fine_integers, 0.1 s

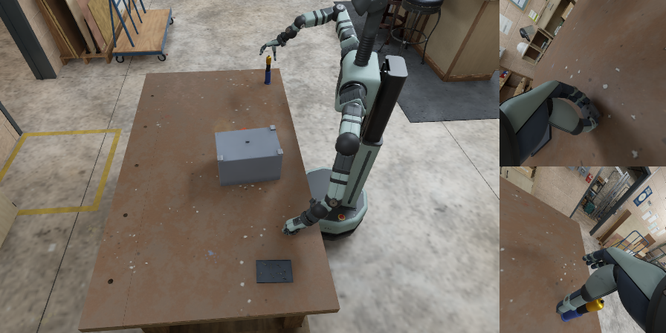R 543 -358 271, 17 15 -97, 96 -27 13, 81, tips 13 -10 103, 18 89 104, 3 89 105, -11 90 102. L 252 671 12, 0 0 -100, -96 -30 0, 26, tips 12 -18 104, 20 -57 105, 5 -57 105, -9 -35 49. Base. Camera 292 1410 1251, 13 -65 -75, -98 -20 0
54272,-35802,27144,-24590,-18917,-3627,8060,1256,-1030,10331,1775,8900,10427,332,8949,10526,-1054,8992,10217,25158,67112,1209,25272,-18629,8,2640,1239,-1776,10436,1975,-5683,10532,543,-5668,10490,-871,-3499,4867,0,0,0

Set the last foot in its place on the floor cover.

54276,-35763,27154,-24592,-18919,-3622,8060,1252,-1025,10333,1776,8897,10428,329,8946,10527,-1056,8988,10219,25040,67107,1133,25254,-18582,-39,1171,1315,-2938,10171,1928,-5172,10368,508,-5132,10311,-871,-3585,4697,-4,3,-1
